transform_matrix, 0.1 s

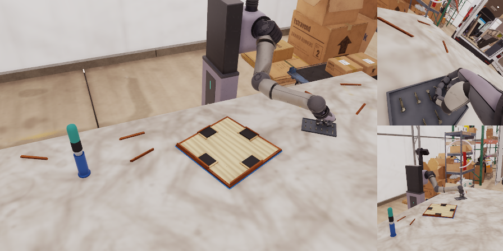R 116 -597 4, 5 25 -97, 99 -14 1, 0, tips 15 35 89, 16 46 90, 5 38 53, -9 36 47. Base. Camera -863 -1484 914, 28 74 -61, 93 -36 0
matrix: 0.132 0.990 0.048 0.116 0.959 -0.140 0.246 -0.597 0.250 0.013 -0.968 0.004; gripper: 0.000; thumb: 0.015 0.035 0.089; index: 0.016 0.046 0.090; middle: 0.005 0.038 0.053; ring: -0.009 0.036 0.047
base: 0.000 0.000 0.000

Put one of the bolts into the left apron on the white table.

matrix: 0.130 0.990 0.046 0.115 0.959 -0.138 0.246 -0.597 0.250 0.012 -0.968 0.009; thumb: 0.015 0.039 0.087; index: 0.017 0.042 0.088
